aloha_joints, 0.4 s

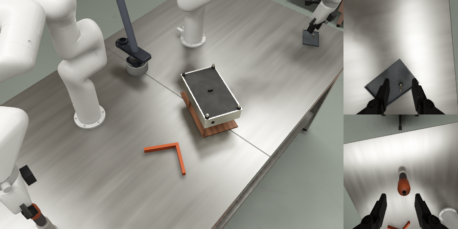R joints -1 2 -54 113 2 66 -136, 340 -718 246, 0 0 -100, -99 16 0, 55. L joints -15 48 -37 86 22 60 113, 485 760 54, -16 4 -99, 20 98 0, 44. Camera 857 -725 1065, -41 46 -79, 74 67 0
[-0.267, 0.836, -0.646, 1.500, 0.380, 1.048, 1.969, 0.49, -0.020, 0.030, -0.939, 1.969, 0.029, 1.153, -2.378, 0.62]

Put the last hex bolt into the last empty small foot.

[-0.276, 0.843, -0.637, 1.503, 0.388, 1.035, 1.954, 0.19, -0.020, 0.030, -0.939, 1.969, 0.030, 1.154, -2.378, 0.62]
